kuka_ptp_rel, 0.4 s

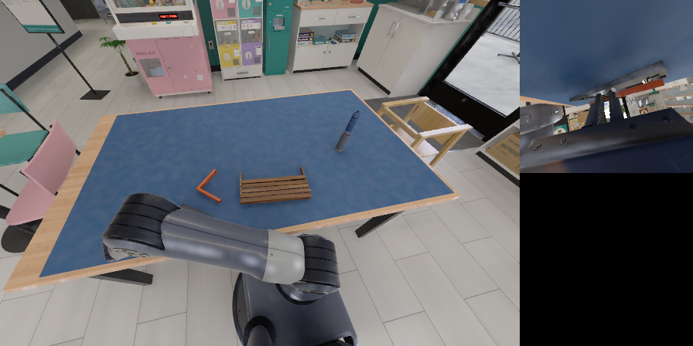R joints -72 69 63 -36 97 -31, 316 356 19, 36 -79 -50, 91 42 0, 12. Torso joints 430. Base. Camera 13 140 687, 59 -12 -80, -20 -98 0

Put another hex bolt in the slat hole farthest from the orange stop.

PTP_REL {A1 0.01, A2 0.16, A3 -0.09, A4 -0.02, A5 -0.01, A6 0.04}
GRIP(10.7)
